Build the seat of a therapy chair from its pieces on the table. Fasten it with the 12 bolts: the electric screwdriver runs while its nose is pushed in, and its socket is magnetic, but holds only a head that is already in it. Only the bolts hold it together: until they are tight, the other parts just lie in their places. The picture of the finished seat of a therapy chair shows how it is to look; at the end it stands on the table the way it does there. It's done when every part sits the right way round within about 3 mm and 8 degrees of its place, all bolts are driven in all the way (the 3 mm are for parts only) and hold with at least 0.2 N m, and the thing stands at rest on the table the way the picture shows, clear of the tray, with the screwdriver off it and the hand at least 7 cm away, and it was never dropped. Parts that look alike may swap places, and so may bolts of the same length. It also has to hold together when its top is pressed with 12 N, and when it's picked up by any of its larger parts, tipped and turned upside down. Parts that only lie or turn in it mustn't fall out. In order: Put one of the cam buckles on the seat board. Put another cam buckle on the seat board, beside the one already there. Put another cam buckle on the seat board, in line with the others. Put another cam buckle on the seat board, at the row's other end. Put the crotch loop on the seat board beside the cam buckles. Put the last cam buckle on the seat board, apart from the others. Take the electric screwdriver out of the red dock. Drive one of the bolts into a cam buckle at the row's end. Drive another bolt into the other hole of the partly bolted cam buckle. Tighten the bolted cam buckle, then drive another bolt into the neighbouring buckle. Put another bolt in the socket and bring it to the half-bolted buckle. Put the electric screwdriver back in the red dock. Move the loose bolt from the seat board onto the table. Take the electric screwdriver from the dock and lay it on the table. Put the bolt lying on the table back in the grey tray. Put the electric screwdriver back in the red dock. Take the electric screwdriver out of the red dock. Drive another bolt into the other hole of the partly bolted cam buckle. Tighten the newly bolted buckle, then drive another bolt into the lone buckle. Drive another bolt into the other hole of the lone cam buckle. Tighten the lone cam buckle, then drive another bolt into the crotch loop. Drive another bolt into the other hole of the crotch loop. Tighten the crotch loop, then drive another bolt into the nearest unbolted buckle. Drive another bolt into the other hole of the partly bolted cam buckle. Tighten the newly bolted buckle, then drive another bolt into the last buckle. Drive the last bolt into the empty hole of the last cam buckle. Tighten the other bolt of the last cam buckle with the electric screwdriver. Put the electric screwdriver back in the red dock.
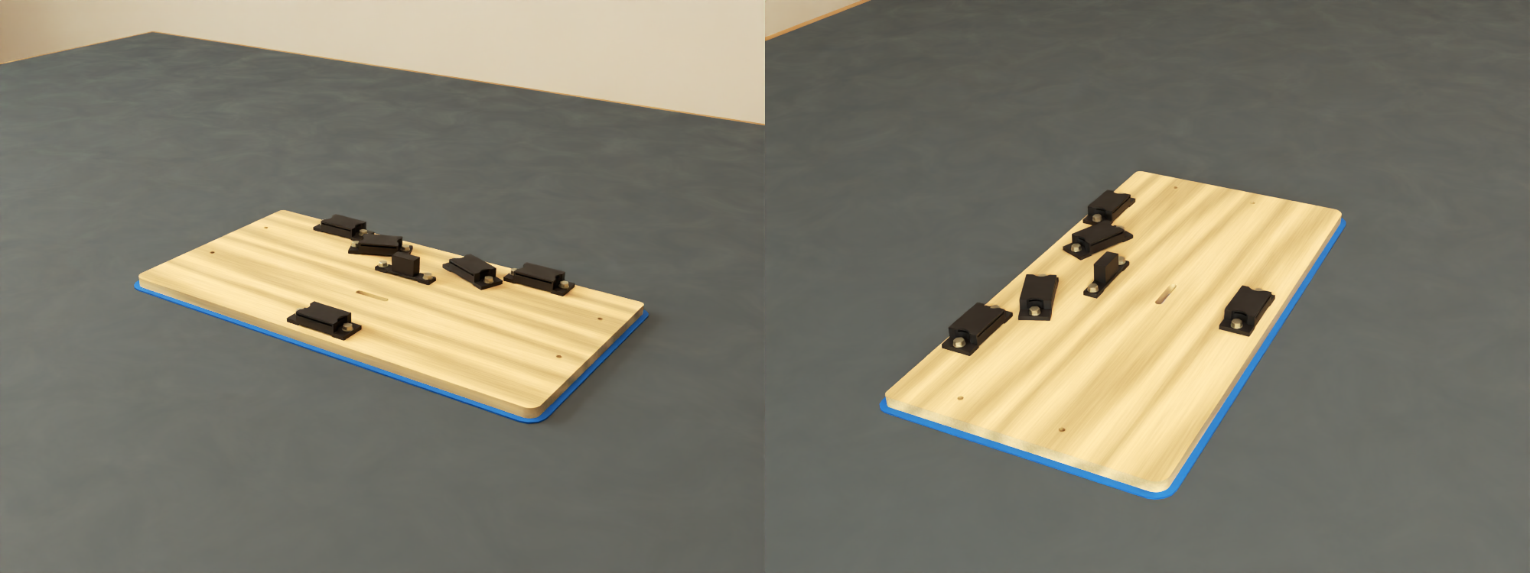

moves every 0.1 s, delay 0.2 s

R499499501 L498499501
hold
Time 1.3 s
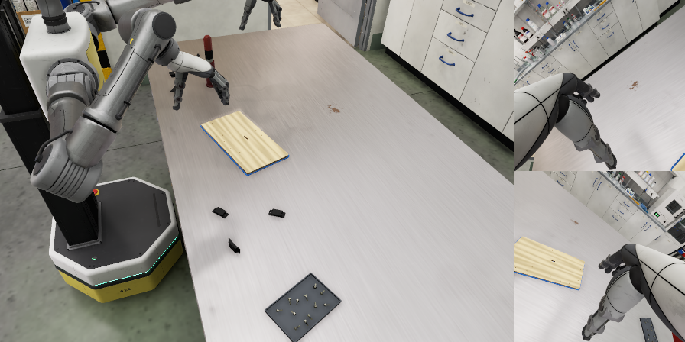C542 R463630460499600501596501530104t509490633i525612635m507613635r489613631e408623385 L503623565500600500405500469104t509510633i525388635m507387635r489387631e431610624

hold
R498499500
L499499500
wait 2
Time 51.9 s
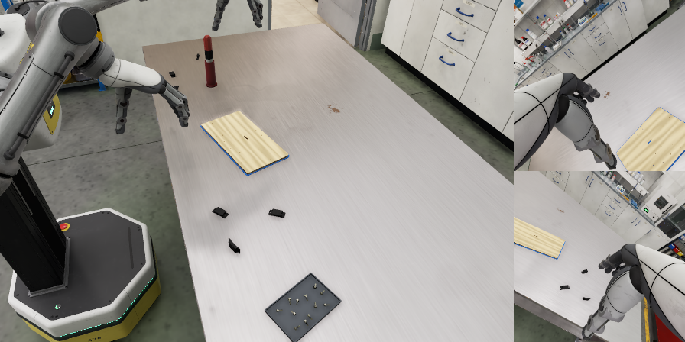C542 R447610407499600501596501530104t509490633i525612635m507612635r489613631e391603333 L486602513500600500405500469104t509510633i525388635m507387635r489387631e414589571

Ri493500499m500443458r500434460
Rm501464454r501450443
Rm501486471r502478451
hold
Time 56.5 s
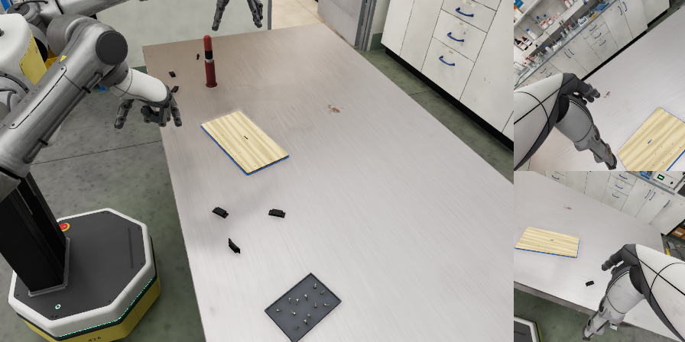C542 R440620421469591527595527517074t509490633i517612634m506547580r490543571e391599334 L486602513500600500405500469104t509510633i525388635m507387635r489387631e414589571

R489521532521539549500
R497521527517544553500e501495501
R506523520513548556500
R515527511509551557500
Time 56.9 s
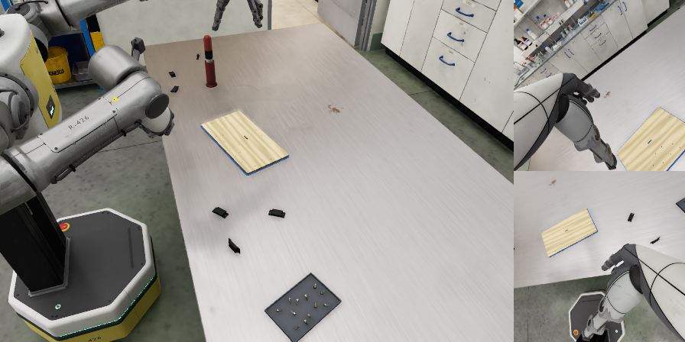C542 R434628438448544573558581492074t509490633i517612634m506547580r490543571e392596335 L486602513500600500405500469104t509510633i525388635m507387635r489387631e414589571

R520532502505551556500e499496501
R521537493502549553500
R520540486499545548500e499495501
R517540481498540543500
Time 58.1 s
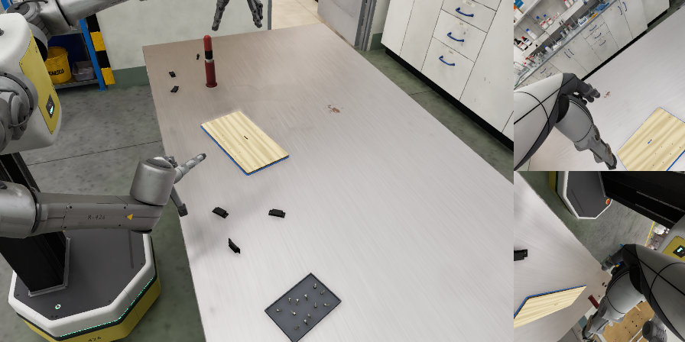C542 R455661432549530582419551530074t509490633i517612634m506547580r490543571e392590336 L486602513500600500405500469104t509510633i525388635m507387635r489387631e414589571

R497499500500500500500
hold
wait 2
R500497500500501500500
R505495501501505501500
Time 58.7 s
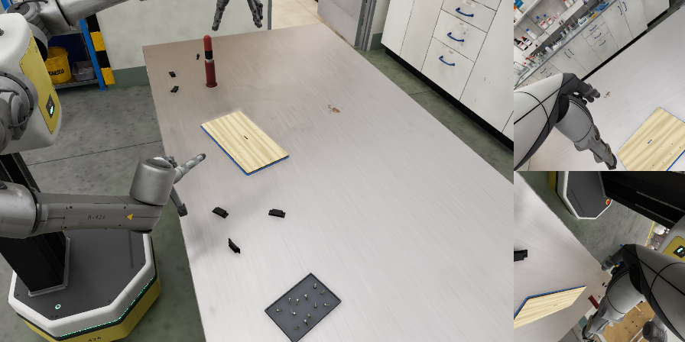C542 R455661432549530582419551530074t509490633i517612634m506547580r490543571e392590336 L486602513500600500405500469104t509510633i525388635m507387635r489387631e414589571

R513492503502511503500
R521488505504518506500
R529485506506525509500
R535483505508531513500
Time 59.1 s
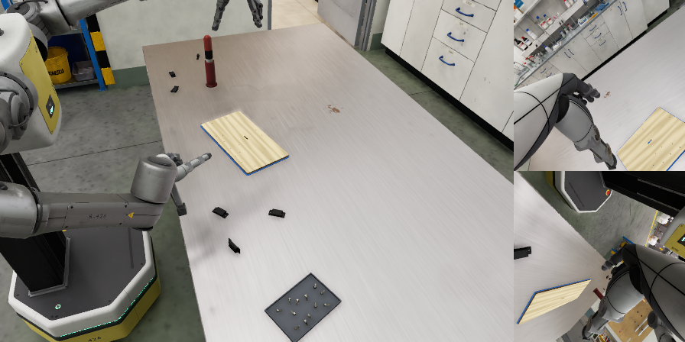C542 R462658433560530574423546544074t509490633i517612634m506547580r490543571e392592336 L486602513500600500405500469104t509510633i525388635m507387635r489387631e414589571

R538481502511535517500
R538481498514539521500
R536484495516543524500
R531488493519544527500
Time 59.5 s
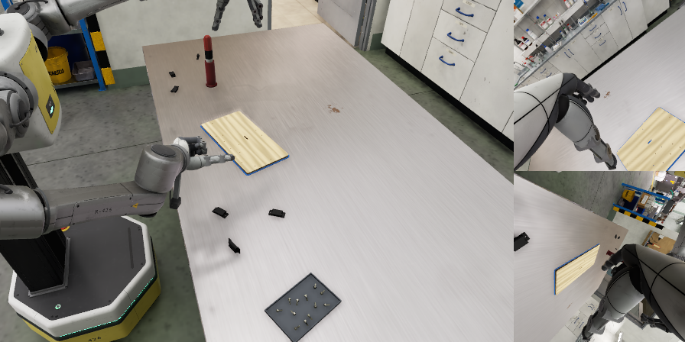C542 R479652432581541542447518583074t509490633i517612634m506547580r490543571e393596335 L486602513500600500405500469104t509510633i525388635m507387635r489387631e414589571

R524493491521544530500
R516499491521544532500
R507504492520543532500
R498508494519541532500
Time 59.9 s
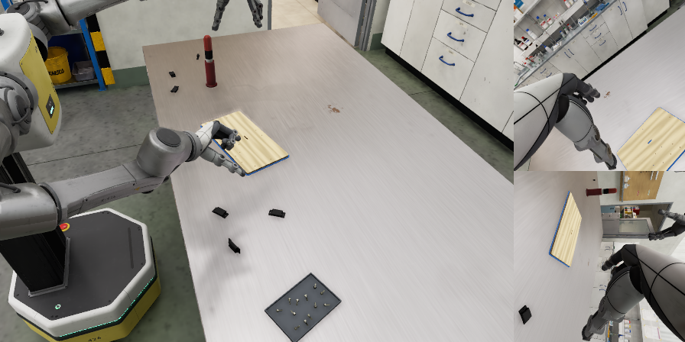C542 R490651426571570506511480597074t509490633i517612634m506547580r490543571e396601335 L486602513500600500405500469104t509510633i525388635m507387635r489387631e414589571

R490510496517538530500
R485511497514535528500e513511505
R482510498511532525500
R481508499507528521500
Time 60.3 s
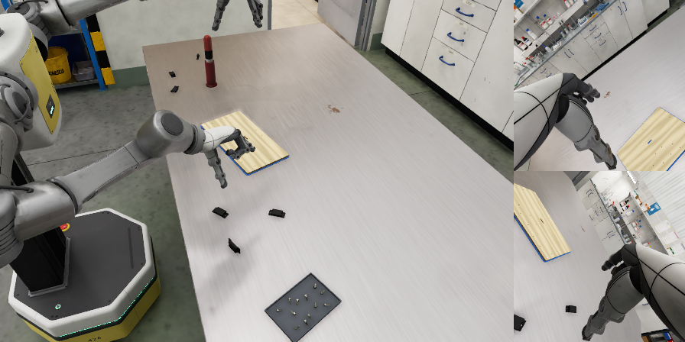C542 R486656424531595498571478567074t509490633i517612634m506547580r490543571e401607336 L486602513500600500405500469104t509510633i525388635m507387635r489387631e414589571

R481507500504523517500
R483505500503517514500
R487503500502512510500
R491501500500507506500
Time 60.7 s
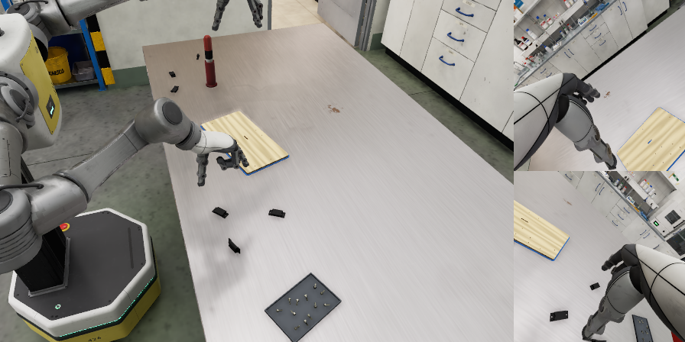C542 R478660424504600501593496536074t509490633i517612634m506547580r490543571e405609338 L486602513500600500405500469104t509510633i525388635m507387635r489387631e414589571

hold
hold
hold
hold
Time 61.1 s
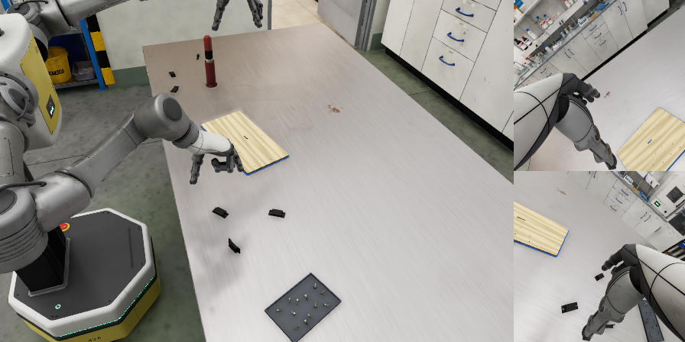C542 R475661424499600501595501530074t509490633i517612634m506547580r490543571e406609339 L486602513500600500405500469104t509510633i525388635m507387635r489387631e414589571

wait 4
Li499500500m500502500
Li497500500m499521498r499511501
Li494500500m498547484r499545493
Li493500500m500559458r500563468
Lm501542454r501555444
Li497500500m502518466r502526449
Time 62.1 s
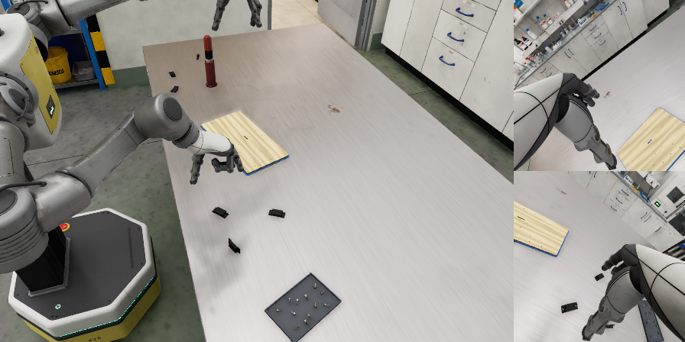C542 R475661424499600501595501530074t509490633i517612634m506547580r490543571e406609339 L486602513500600500405500469089t509510633i520388635m505423627r487417630e414589571

hold
Lm500502493
Lm500500495r500499497
hold
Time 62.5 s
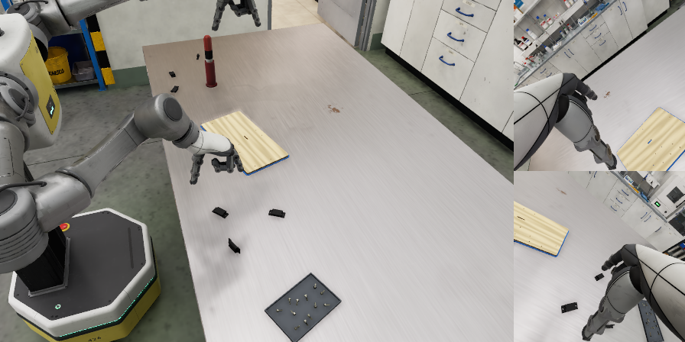C542 R475661424499600501595501530074t509490633i517612634m506547580r490543571e406609339 L486602513500600500405500469073t509510633i516388634m507453585r489457573e414589571

hold
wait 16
R499500500t501504501i500492502 L497500502t501496501i500506501
R500504500501496500500t501508501i499488502 L493503507500501500500t501492501i500510501e495497511
R501510499503490501500t502510500i500486501 L487508513499503500500t502490501i500512501e489497523
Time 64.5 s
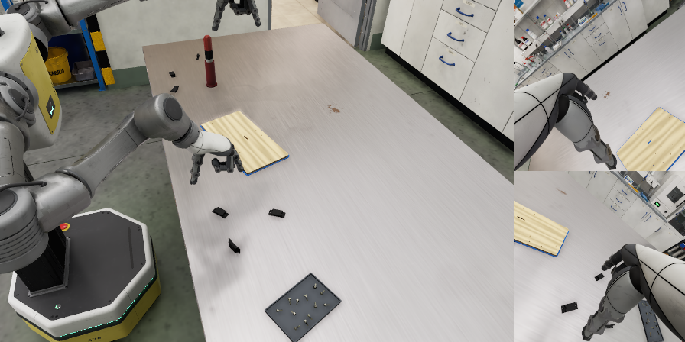C542 R475661424499600501595501530074t509490633i517612634m506547580r490543571e406609339 L486602513500600500405500469073t509510633i516388634m507453580r489456571e414590571

R503518497505484502500t502511500i500488499 L478514522498504499500t502489500i500511500
R506525496506479503500t502510500i500490496 L472520529497505499500t502491499i500510497
R507529495506476504500t502510497i500490493 L471522532497506500500t502491497i500510494
R508531494506475505500t502510493i499490490 L471523534497507501500t502491494i500510491
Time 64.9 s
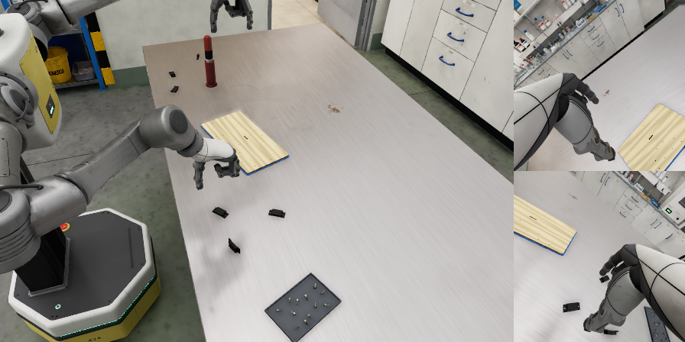C542 R477667423496600505588501547052t511502634i517595635m506547580r490543571e403609337 L480607520501600498403501474053t511497634i516403635m507453580r489456571e407593586

R508530493506476505500t502510490i500490492 L471524534497507501500t502490491i500510491
R506526495505478504500t503510491i501491495 L473526533497506500500t502490491i500510494e468522539
R503518498504483503500t502510495i501491499 L476527534497506500500t502490494i501510497
R501511500502490502500t502508498i501494500 L479529536497507501500t502491497i501509499
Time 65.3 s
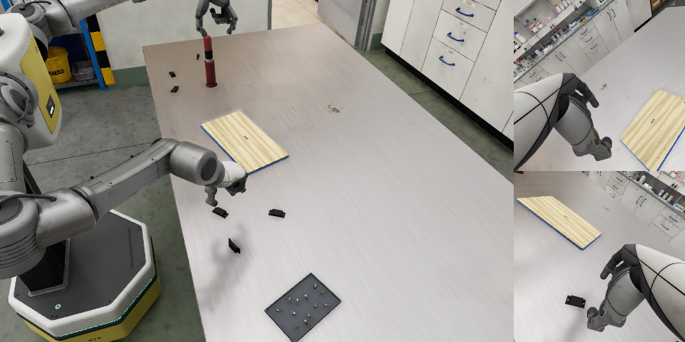C542 R480681420486598511566501575032t514516626i516581624m506547580r490543571e407616339 L468618534501600494401501484034t513485627i517417625m507453580r489456571e395603604

R500504501501496501500t501506499i500496500 L480530536498507501500i501505500e465531528
R499499501500499500500 L479530535498506501500t501496500i500503500
R499498500t501504500 L477530534497506500500t501496500i500501500
Rt499500499i501494498 L474529533497505500500t499503500i500502500
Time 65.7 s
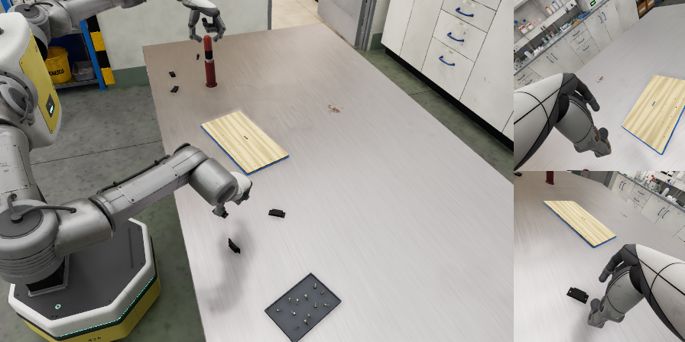C542 R481686420482597513555500584019t516525622i517574624m506547580r490543571e409621340 L459631549501600491400500494019t515475622i518426624m507453580r489456571e378615618

Rt500509497i502485494m500500497r500500497 L472531531498505501500t500495498i502510497m500500498r500500498
Rt501517494i504479490 L472530529498505501500t501487496i503517493m500500496r500500497
Rt499498501i499505502m500500499r500500499 L472529527498505500500t501484496i503516493r500500497
Rt499495503m500500502r500500502 L471530525498505500500t499502502i498491503m500500502r500500502
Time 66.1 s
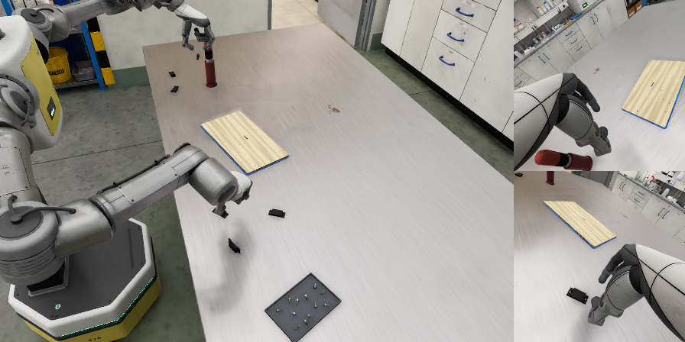C542 R481685420482598512555500584009t517530620i519564620m507547578r490543570e409621340 L448644562500599487400500502014t516473621i519432622m507453579r489456570e356622628

L471530525498505501500m500500502
Rm500500502 L471530526498505501500t498509503m500500502
L472532527498505500500i499496501m500500502
L474533527498505500500
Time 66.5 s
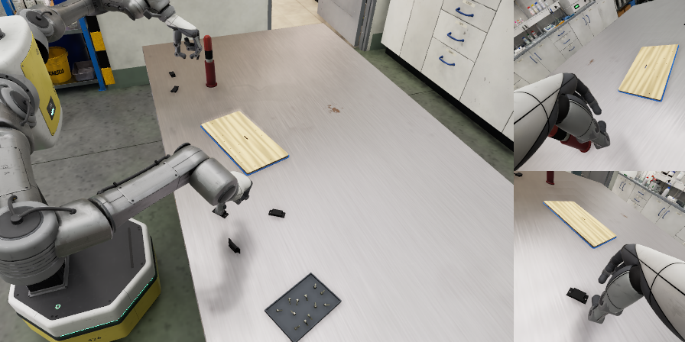C542 R481685420482598512555500583014t516529622i518573624m507547579r490543571e409621340 L435658574498599485400500510013t516470622i518429623m507453579r489456571e335623632

L477533528498504501500m500500501
L480533529498504501500
L480533530498504500500
L481529527498504500500
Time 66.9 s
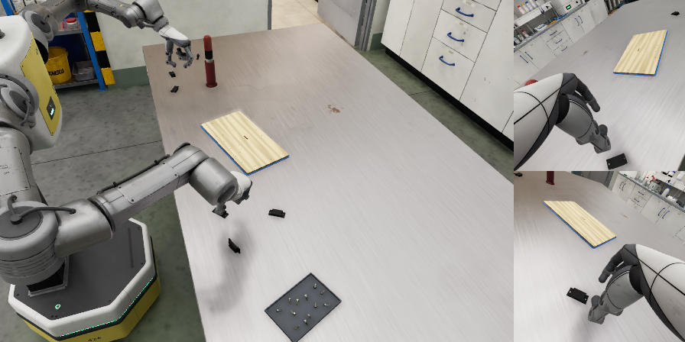C542 R481685420482598512555500583015t516529622i517573624m507547580r490543571e409621340 L425672586497598482401500517015t516471622i517427624m507453580r489456571e318619632

L486521519499503501500
L492513511
L497506505500501500500
hold
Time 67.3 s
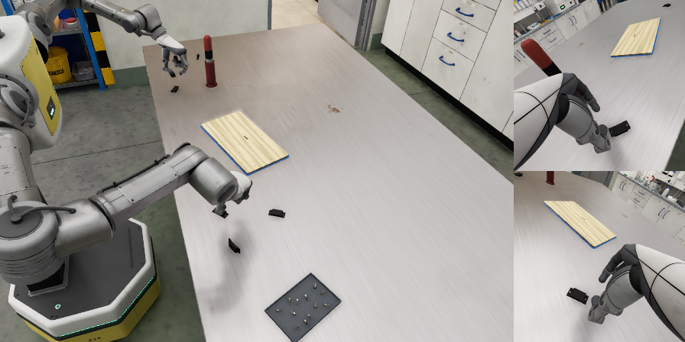C542 R481685420482598512555500583015t516529622i517573624m507547580r490543571e409621340 L418684596495598480402500522015t516471622i517427624m507453580r489456571e312617632

hold
hold
hold
hold
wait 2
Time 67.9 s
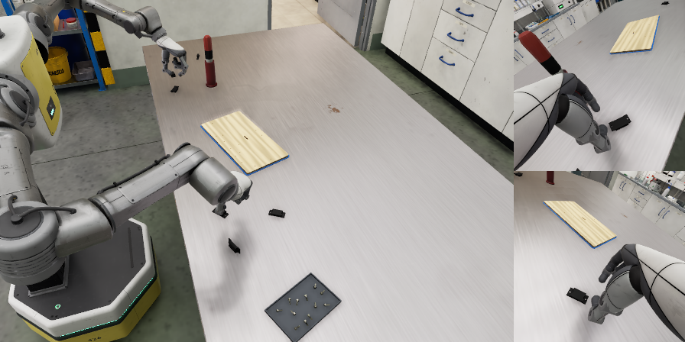C542 R481685420482598512555500583015t516529622i517573624m507547580r490543571e409621340 L418685596495598480403500523015t516471622i517427624m507453580r489456571e312617632

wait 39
R497502501
R493507504
R489514507
R486519508
R487522507
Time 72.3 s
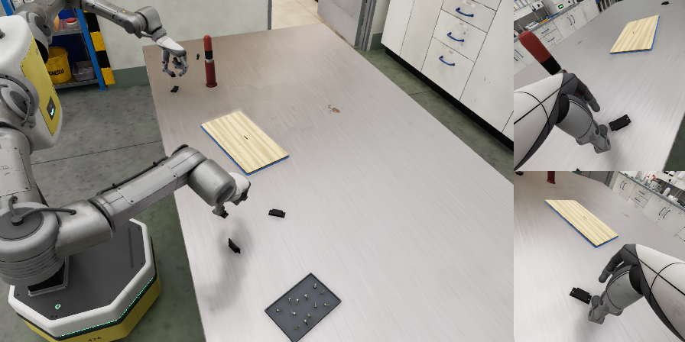C542 R479688422482598512555500584015t516529622i517573624m507547580r490543571e409622340 L418685596495598480403500523015t516471622i517427624m507453580r489456571e312617632

R492521505
R496516502
R497510500
R498505499
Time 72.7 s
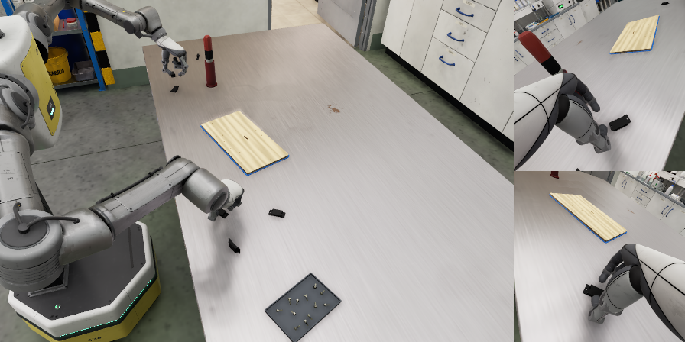C542 R475697424482598512555500584015t516529622i517573624m507547580r490543571e408627340 L418685596495598480403500523015t516471622i517427624m507453580r489456571e312617632

R499502499
hold
Ri500499500
Rt500499500
hold
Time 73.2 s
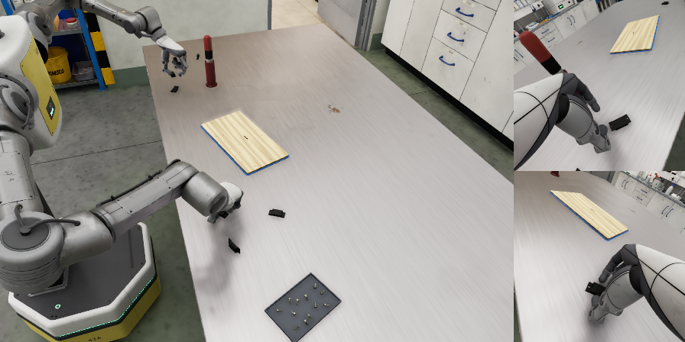C542 R475698424482598512555500583015t516529622i518573623m507547580r490543571e408628340 L418685597495598480403500523015t516471622i517427624m507453580r489456571e312617632

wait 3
Rt500504501i500496501
hold
Rt501504500i501495500
Rt501505500i501495500
Rt501505500i501495500
Ri500496500
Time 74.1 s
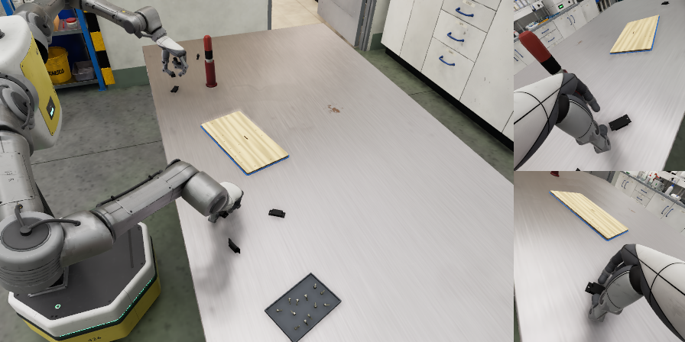C542 R475698424482598512555500583009t517532622i518569623m507547580r490543571e408628340 L418685596495598480403500523015t516471622i517427624m507453580r489456571e312617632

Rt500499500i499500500
Rt500503499i500497499m500500499
Rt500506498i501493497m500500497r500500497
Rt501510497i502491496m500500496
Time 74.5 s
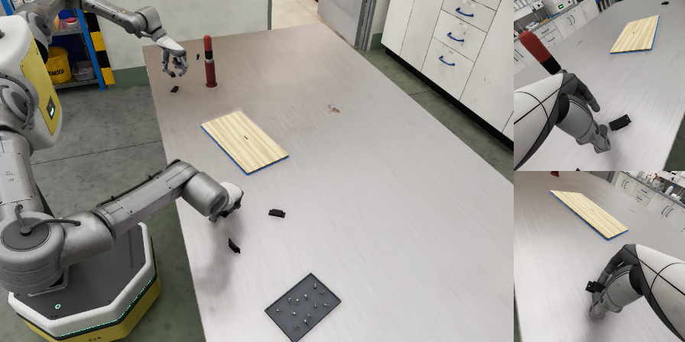C542 R475698424482598512555500584006t517534622i518567623m507547580r490543571e408628340 L418685596495598480403500523015t516471622i517427624m507453580r489456571e312617632

Rt500509498r500500497
Rt500509498i501492497m500500497r500500497
Rt500508498m500500497r500500497
Rt500508498m500500497r500500497
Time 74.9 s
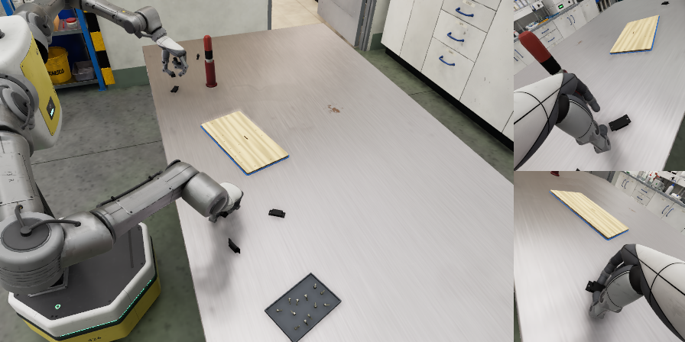C542 R475699424482598512555500583004t517536621i519566622m507547576r490543567e408628340 L418685596495598480403500523015t516471622i517427624m507453580r489456571e312617632

Rt500508498m500500497r500500497
Rt500508498m500500497r500501497
Rt500508498m500500497r500501497
Rt500508498m500500497
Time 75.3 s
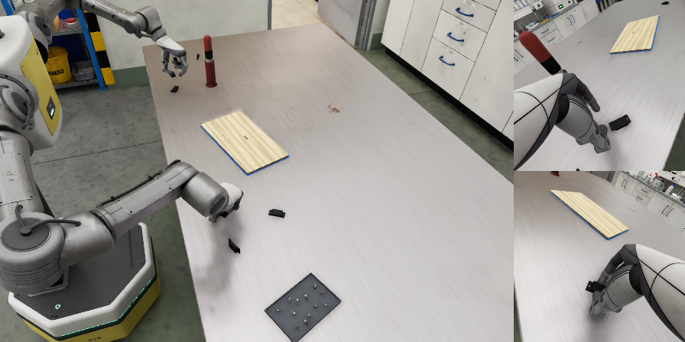C542 R475699424482598512555500583004t517536621i519565622m507547572r490544563e408628340 L418685596495598480403500523015t516471622i517427624m507453580r489456571e312617632

Rt500508498m500501498r500501498
Rt500508498m500501498
Rt500508498m500502499r499502499
Rt500508498
Rt500508498
Rt500508498
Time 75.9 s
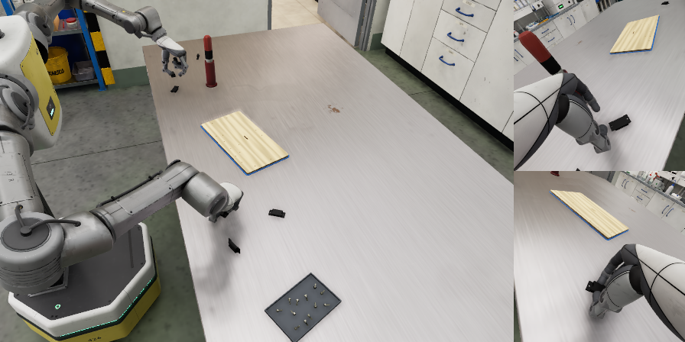C542 R475699424482598512555500583005t517536621i519565622m507549568r489547560e408628340 L418685596495598480403500523015t516471622i517427624m507453580r489456571e312617632

Rt500508498
Rt500508498
Rt500508498
R499497500t500508498
R500493500t500508498
R502485505t500508497
R504479513t500508497
R507476524t500508497
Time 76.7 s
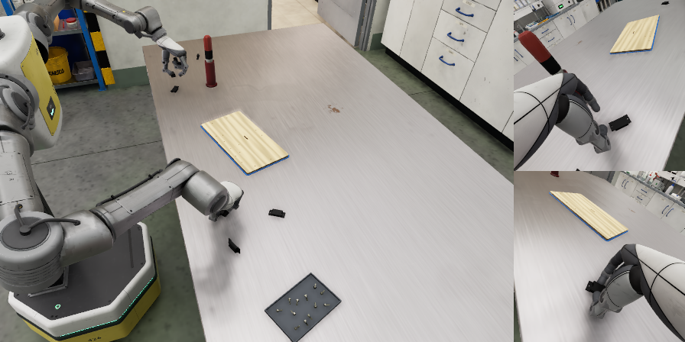C542 R476696425482598512555500583005t517536622i519566623m507549568r489547560e409626340 L418685596495598480403500523015t516471622i517427624m507453580r489456571e312617632

R509475534t500508498
R509477540t500508498
R507479543t500508498
R506483545t500508498
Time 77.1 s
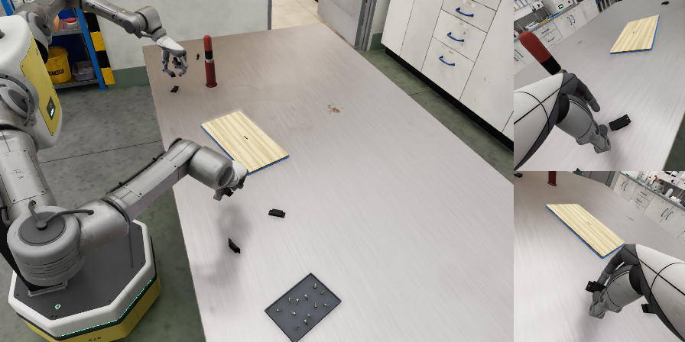C542 R479686438481598512555500584005t517536622i519566623m507549568r489547560e417630346 L418685596495598480403500523015t516471622i517427624m507453580r489456571e312617632

R506488547t500508497
R505493548t500508497
R504498548t500508497
R503504549t499508498
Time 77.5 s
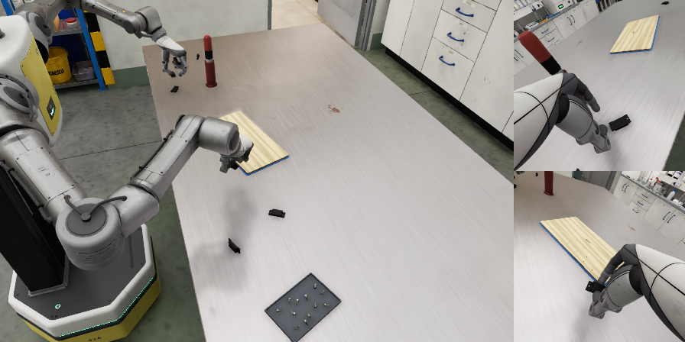C542 R482680459481598512555501584005t517536621i519566623m507549568r489547560e429637359 L418685596495598480403500523015t516471622i517427624m507453580r489456571e312617632

R501509549500501499500t499508498
R499515545t499508498
R497519541t499508497
R496516532t499508497
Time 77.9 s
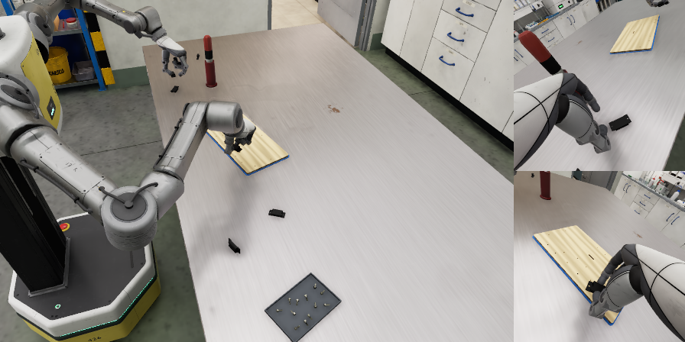C542 R483684480481598511555501583005t517536622i519566623m507549568r489547560e439646375 L418685597495598480403500523015t516471622i517427624m507453580r489456571e312617632

R497511521t499508497
R498506510t499508498
Rt499508498
R499500499t499508498
